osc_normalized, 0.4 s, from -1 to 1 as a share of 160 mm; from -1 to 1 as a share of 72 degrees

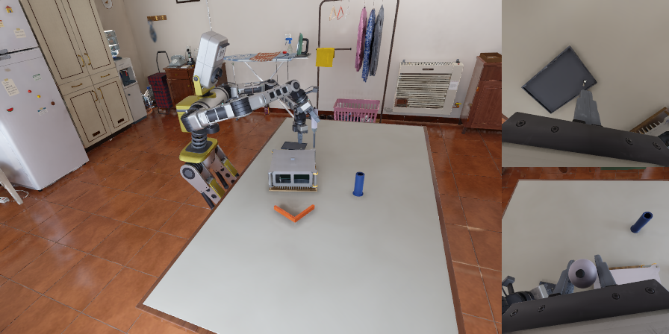R 636 -5 292, 56 15 -81, 26 -97 0, 35. L 522 182 61, -1 0 -100, 58 -82 -1, 0. Base. Camera 768 -1410 873, -29 80 -52, 95 29 -9

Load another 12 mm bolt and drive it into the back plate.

[-0.002, 0.000, -0.051, 0.000, 0.000, 0.000, 0.73, 0.000, 0.000, 0.000, 0.000, 0.000, 0.000, 0.97, 0.000, 0.000, 0.000]
